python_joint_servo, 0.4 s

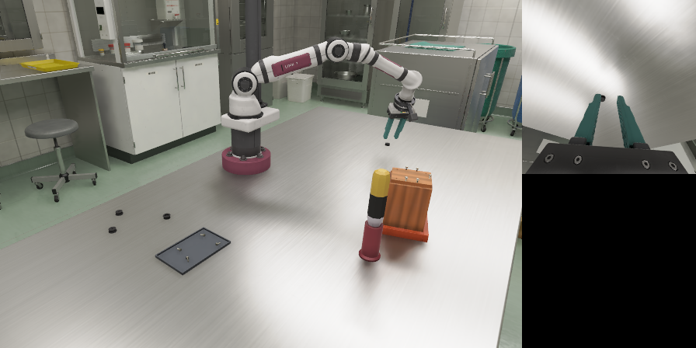R joints -40 66 51 3 78 -122, 361 426 63, -25 30 -92, -78 -63 1, 30. Camera 745 -935 530, -53 73 -43, 81 59 0
arm.servo_j([-0.697, 1.150, 0.883, 0.058, 1.355, -2.122])
arm.gripper.move(0.030)

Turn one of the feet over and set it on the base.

arm.servo_j([-0.716, 1.330, 0.675, 0.229, 1.423, -2.214])
